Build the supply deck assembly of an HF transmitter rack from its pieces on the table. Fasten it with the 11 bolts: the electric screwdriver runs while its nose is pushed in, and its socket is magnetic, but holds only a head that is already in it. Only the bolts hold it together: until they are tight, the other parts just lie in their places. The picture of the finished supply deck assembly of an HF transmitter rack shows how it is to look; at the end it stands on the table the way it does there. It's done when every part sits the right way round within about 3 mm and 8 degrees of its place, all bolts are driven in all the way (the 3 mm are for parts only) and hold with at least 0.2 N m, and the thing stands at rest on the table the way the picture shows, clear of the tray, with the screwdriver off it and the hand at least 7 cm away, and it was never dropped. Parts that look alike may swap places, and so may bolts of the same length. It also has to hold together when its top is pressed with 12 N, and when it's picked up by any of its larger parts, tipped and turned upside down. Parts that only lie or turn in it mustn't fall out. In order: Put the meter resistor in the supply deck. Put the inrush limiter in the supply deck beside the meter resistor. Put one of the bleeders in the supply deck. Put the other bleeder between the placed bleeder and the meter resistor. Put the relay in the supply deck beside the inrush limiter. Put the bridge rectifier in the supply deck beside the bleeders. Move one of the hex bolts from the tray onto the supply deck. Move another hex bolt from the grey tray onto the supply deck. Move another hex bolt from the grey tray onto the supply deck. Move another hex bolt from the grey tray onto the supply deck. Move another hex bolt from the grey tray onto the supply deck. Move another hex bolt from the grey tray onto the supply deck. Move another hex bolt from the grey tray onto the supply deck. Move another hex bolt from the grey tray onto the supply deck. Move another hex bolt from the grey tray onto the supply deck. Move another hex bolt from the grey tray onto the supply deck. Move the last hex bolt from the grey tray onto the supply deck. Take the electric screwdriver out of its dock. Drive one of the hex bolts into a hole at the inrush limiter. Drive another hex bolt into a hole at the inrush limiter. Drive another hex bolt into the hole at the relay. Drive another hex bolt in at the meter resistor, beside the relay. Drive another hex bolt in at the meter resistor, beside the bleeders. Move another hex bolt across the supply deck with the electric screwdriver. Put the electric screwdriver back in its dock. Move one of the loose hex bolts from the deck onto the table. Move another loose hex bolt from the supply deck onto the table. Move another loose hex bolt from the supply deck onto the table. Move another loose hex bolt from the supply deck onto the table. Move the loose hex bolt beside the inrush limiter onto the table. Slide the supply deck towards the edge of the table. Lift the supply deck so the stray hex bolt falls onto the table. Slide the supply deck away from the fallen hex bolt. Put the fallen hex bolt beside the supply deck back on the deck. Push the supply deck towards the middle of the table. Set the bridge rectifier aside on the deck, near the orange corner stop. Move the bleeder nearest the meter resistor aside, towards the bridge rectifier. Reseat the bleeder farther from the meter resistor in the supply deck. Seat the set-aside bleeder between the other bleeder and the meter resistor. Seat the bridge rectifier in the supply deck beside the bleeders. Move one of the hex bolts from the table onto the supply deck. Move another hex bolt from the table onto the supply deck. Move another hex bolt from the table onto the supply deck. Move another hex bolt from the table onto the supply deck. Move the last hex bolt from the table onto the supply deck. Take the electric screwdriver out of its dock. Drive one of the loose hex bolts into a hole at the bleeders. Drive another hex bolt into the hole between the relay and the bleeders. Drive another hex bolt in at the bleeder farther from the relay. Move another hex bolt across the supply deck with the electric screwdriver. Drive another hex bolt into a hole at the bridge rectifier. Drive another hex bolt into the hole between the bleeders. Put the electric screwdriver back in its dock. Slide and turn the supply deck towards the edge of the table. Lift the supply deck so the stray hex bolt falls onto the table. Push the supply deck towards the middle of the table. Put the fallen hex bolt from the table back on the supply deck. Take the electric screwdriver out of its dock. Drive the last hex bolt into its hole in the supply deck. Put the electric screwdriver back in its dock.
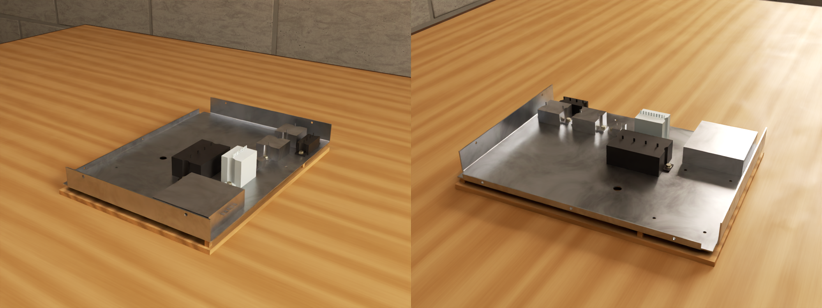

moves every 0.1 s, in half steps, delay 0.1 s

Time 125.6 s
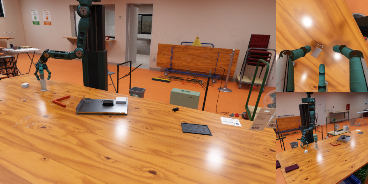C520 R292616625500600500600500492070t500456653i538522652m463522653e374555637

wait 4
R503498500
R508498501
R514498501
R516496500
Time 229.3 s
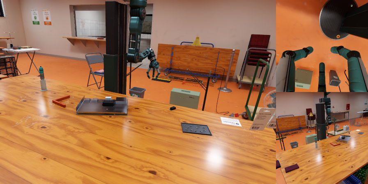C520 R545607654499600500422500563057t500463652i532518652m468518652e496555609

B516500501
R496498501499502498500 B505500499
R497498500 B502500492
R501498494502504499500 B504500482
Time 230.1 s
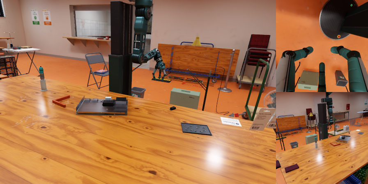C520 R558607643500600499429501571057t500463652i532518652m468518652e504555604

R503498487500506500500 B518499447
R501498486500506500500 B520499441
R503500485500506500500 B523499436
R504502486500506500500 B525499432
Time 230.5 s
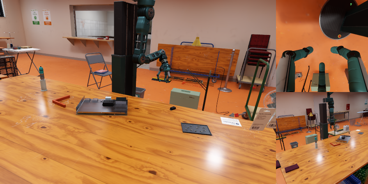C520 R566606626500600499445500583057t500463652i532518652m468518652e507555598

R503500487500506500500 B526498425
R500500487 B527498421
R498500488500504500500 B528498419
B529498418
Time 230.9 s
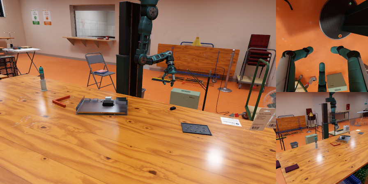C520 R575607601500600500467500595057t500463652i532518652m468518652e509555590

R499500496500502500500 B529498415
R499500496500502500500 B530498415
R499500496 B530497415
B530497415
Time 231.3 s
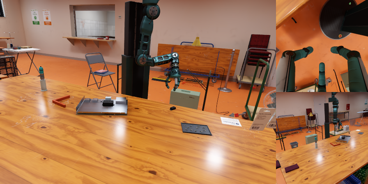C520 R577607573499600500493500600057t500463652i532518652m468518652e511555580

B529497417
R498498501 B528498421
R501498504 B527498424
R502500506500498500500 B526498426
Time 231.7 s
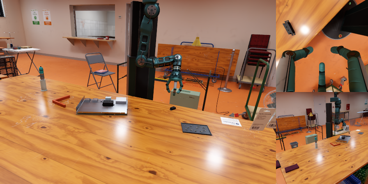C520 R572607547499600500518500598057t500463652i532518652m468518652e510555570

R502500506500496500500 B524498430
R502500506500496500500 B522498436
R506500508499496498500 B520498442
R508500509499496498500 B518498448
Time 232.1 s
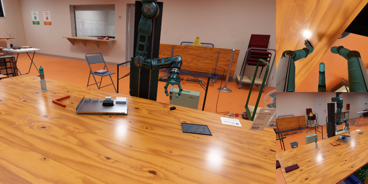C520 R564607527499600500536500593057t500463652i532518652m468518652e507555561

R509500511500494500500 B516499455
R510498509500494500500 B514499462
R510500509500494500500 B511499469
R510500509500494500500 B508499476
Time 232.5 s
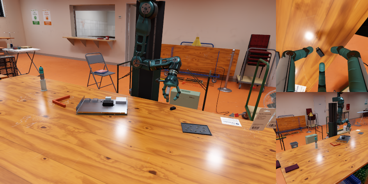C520 R559607516500600500545500589057t500463652i532518652m468518652e505555555

R512500511500492500500 B505499484
R515498511500492500500 B502499492
R515500511500492500500
R510500509
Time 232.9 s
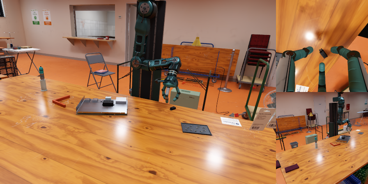C520 R558607514500600500545500589057t500463652i532518652m468518652e504555553

R507500505500496500500
hold
R501500502
hold
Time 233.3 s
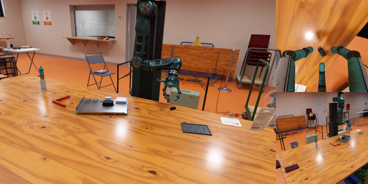C520 R560607515500600500542500591057t500463652i532518652m468518652e505555552

hold
hold
hold
hold
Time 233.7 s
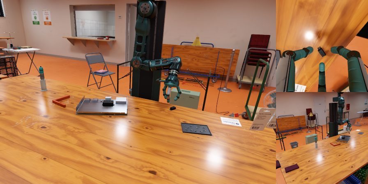C520 R560607515500600500542500591057t500463652i532518652m468518652e505555552

B500500500
R501500502
R517500514500496500500
R535500526500492500500
R529500523
hold
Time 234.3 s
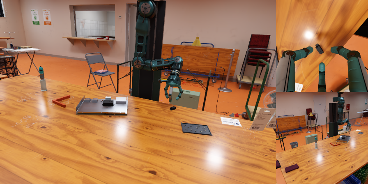C520 R564607519500600500539501592057t500463652i532518652m468518652e506556551

R501500502
hold
hold
hold
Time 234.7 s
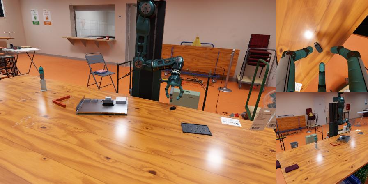C520 R565607519500600500539500592057t500463652i532518652m468518652e507556550

hold
hold
hold
hold
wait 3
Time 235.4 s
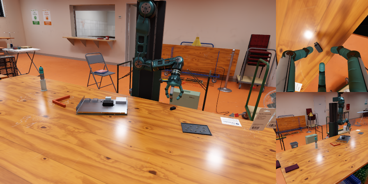C520 R565607519500600500539500592057t500463652i532518652m468518652e507556550

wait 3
R502506499
R502524499
R502540499
R500546500
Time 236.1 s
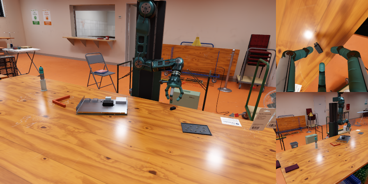C520 R565610519500600500539500592057t500463652i532518652m468518652e508556550

R500538500
R498520501
hold
hold
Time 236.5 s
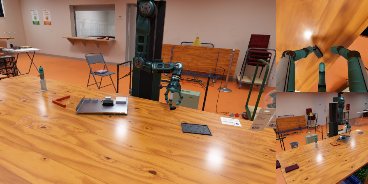C520 R565616519500600500539500592057t500463652i532518652m468518652e507556550

R500500500
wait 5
R502504499
R502508499500502500500
R502514499500504500500
R499518498500504500500
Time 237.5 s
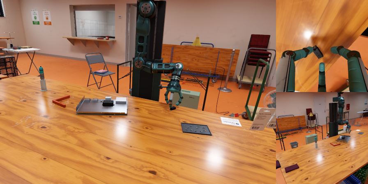C520 R565617519500600500539500592057t500463652i532518652m468518652e508556550

R499518498500504500500
R497516500
R499512498500502500500
R499508498t500503500i498499500m502499500
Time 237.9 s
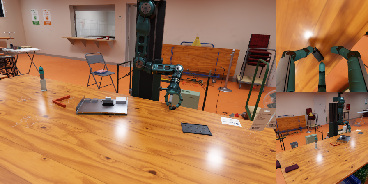C520 R565621519500600500542500591057t500463652i532518652m468518652e508556550

R500502500t500502500
R498500501500498500500t500505499i494496499m506496499
Rt500509498i489494497m511494497
R498500501500496500500t500506498i493496498m507496498
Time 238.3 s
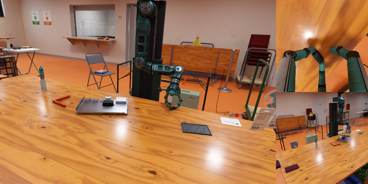C520 R564622519499600500542500591051t500466652i529517652m471517652e508556550

Rt500507498i492495498m508495498
R500500500500498500500t500506498i494496498m507496498
R500500500500498500500t500506499i495497499
R499500498500496500500t500506499i496498499m507496498
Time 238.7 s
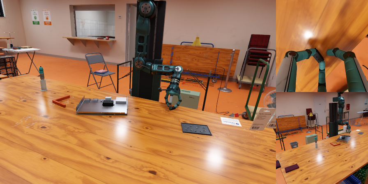C520 R564622519500600500540500592034t500472651i519511649m478513650e508556550

Rt500507499
R500500500500498500500i498499500m508495498
Rt500507498i498499500m509495497
Rt500508498
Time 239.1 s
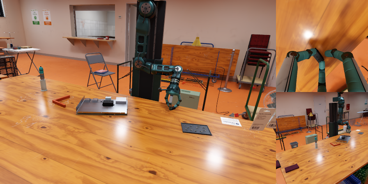C520 R564622519499600500538500592030t500473652i515509648m478513651e507556550

Ri498499500m509495497
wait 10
R500500500
R501498502
R501492502m510495496
R503484500t500508497
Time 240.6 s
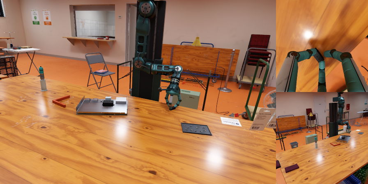C520 R564621519499600500538500592028t500473652i513508648m478513651e507556550

R502474499
R502462499
R497454497500502500500
R488450495500504500500
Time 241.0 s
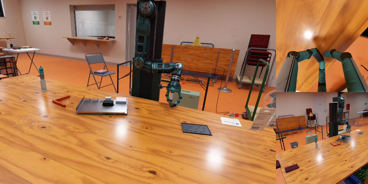C520 R565615519500600500538500592028t500474652i513508648m478513651e507556550

R474454490500512500500
R459464485500522500500m510495496
R438476479500532500500m510495496
R416484474500542500500m510495496
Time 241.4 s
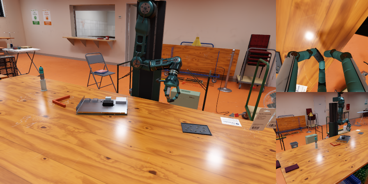C520 R558606516500600500549500587028t500474652i513508648m478513651e505555552

R400490471500552500500m510495496
R398496468501556504500m510495496
R398500465504560505500m510495496
R397500464507562505500m510495496
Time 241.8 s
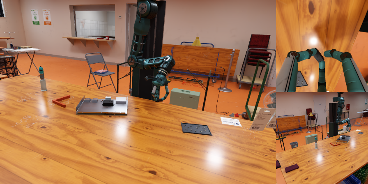C520 R537604510500600501577499563028t500474652i513508648m478513651e499554560

R395500468507564505500m510495496
R396498475507566505500m510495496
R395498483507568502500m510495496
R393498493503568500500m510495496
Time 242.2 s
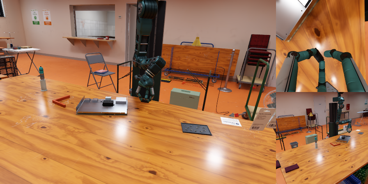C520 R516604505501600507598498521028t500474652i513508648m478513651e507554565

R395500499500570500500m510495496
R406500506494570499500m510495496
R415500511492570499500m510495496
R425500516487568500500m510495496
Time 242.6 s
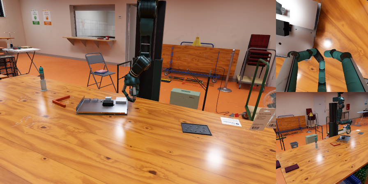C520 R495604505507600504595495471028t500474652i513508648m478513651e516555563

R433502517483568501500m510495496
R443502516478568502500m510495496
R450500515477568504500m510495496
R456498513477566504500m510495496
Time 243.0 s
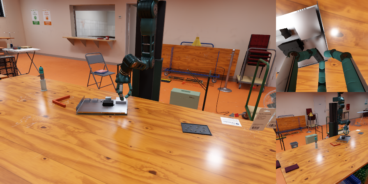C520 R482604509505599487570487429028t500474652i513508648m478512651e521555561

R459498513477566504500m510495496
R463498512477568504500m510496496
R466498513477568504500m510496496
R469498510476566502500m510496496
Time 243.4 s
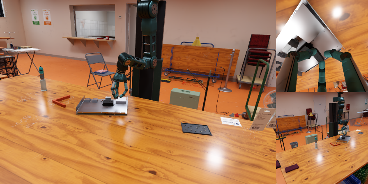C520 R473604511493595471529474408028t500474652i513508648m478512651e525555561

R471496509476566502500m511496496
R472496507476566502500m511496496
R472498507477566501500m511496496
R472498510477566498500m510496496
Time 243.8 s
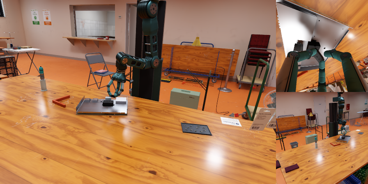C520 R467603513475589462485457411028t500474652i513508648m479512651e529554560

R473496512478568495500m510496496
R475496510478568495500m510496496
R476496509479568494500m510496496
R478498511480566491500m510496496
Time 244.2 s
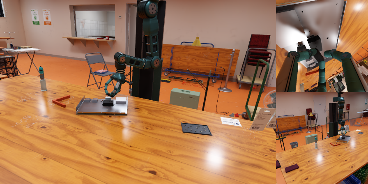C520 R461602515459584464445446437028t500474652i513508648m479512651e530554559

R478500511478566489500m511496496
R478500511480566488500m511496496
R479500512481568487500m511496496
R477502514482566484500m510496496
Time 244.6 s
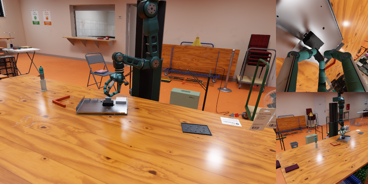C520 R456602517450583475419445479028t500474652i513508648m479512651e530554556

R477504514482566481500m510496496
R479506512482566478500m511496496
R479504512482564478500m511496496
R477504514482564478500m511496496
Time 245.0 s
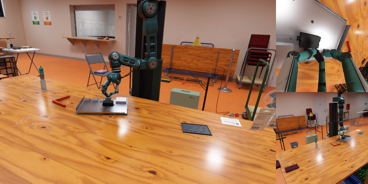C520 R452603520453587488414457527027t500474652i513508648m479512651e526555553

R476502512484566477500m510496496
R476500512485566476500m510496496
R475498510485564476500m511496496
R473500512485564476500m511496496
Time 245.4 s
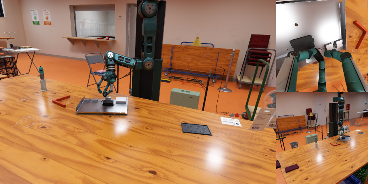C520 R447603523465593497432476569027t500474652i513508648m479512651e520556550

R469498513485566476500m511496496
R467498514488566476500m511496496
R469498516489566478500m511496496
R470498517491566479500m511496496
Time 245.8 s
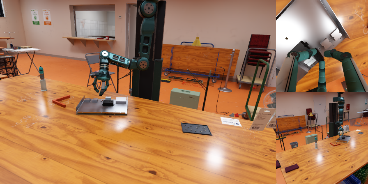C520 R441603526481598501469493595027t500474652i513508648m479512651e512556548

R468498518492566481500m510496496
R467500520493568482500m510496496
R467504520496568485500m511496496
R467504520498570488500m511496496
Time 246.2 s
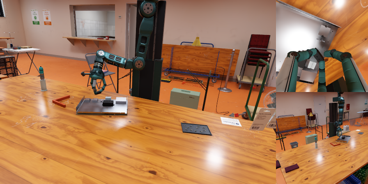C520 R434603530496600500518500598027t500474652i513508648m479512651e505555548

R465504521499570493500m511496496
R463506521500570497500m511496496
R464506519500564500500m511496496
R467504517501556502500m510496496
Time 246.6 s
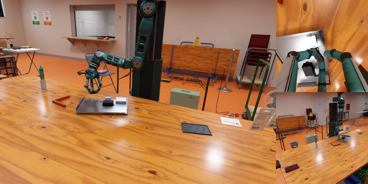C520 R427605534502600500564499577027t500474652i513508648m479512651e502555549

R473502515501544504500m510496496
R481500508501528504500m511496496
R491500505500516503500m511496496
Rm511496496
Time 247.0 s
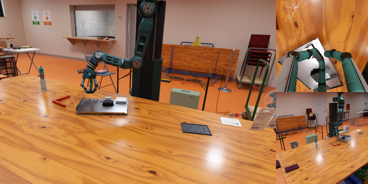C520 R421605537500600500583500557027t500474652i513508648m479512651e502555548

R500500500501502502500m510496496
R500500500m510496496
Rm511496496
Rm511496496
Rm511496496
Rm511497496
Rm511497496
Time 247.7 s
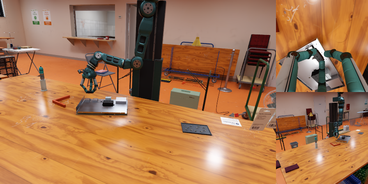C520 R421605537499600500584501555027t500474652i513508648m479512651e502555548

Rm511497496
Rm511497496
Rm511497496
Rm511497496
Rm511497496
Rm511497496
Rm511497496
Rm511497496
Rm511497496
R500504500m511497496
R500510500502502499500m511497496
R502520499m511497496
R500528497500504500500m511497496
R502536499m511497496
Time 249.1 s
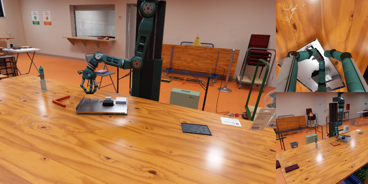C520 R421607537500600501584500554027t500474652i513508648m479512651e502555548

R502538499500502500500m511497496
R502532499m511497496
R500524497m511497496
R502514499m511497496
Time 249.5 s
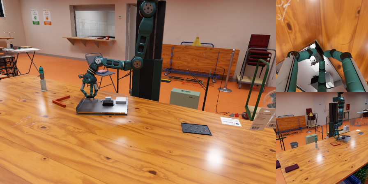C520 R422615536500600501585500553027t500474652i513508648m479512651e502555548

R503508500m511497496
Rm511497496
Rm511497496
Rm511497496
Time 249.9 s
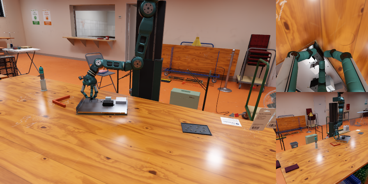C520 R422617536500600501585500553027t500474652i513508648m479512651e503555548

Rm511497496
Rm511497496
Rm511497496
Rm511497496
Rm511497496
Rm511497496
Rm511497496
Rm511497496
Rm511497496
Rm511497496
Rm511497496
R500502500t500507498m511497496
R499506498m511497496
R500506497m511497496
R502504496m511497496
R504504499m511497496
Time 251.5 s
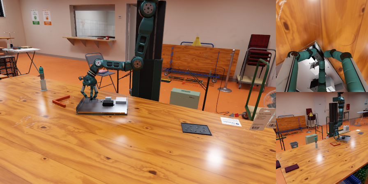C520 R422617536500600501585500553027t500474652i513508648m479512651e503555548

R504504502m511497496
R503504503m511497496
R501502504m511497496
R499502506m511497496
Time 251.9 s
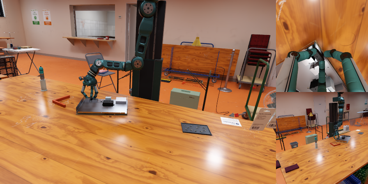C520 R422618536499600501585500553027t500473652i513508648m479512651e503555548

R495502504t500508497m510497496
R494500502m510497496
R492500499m511497496
R493500498m511497496
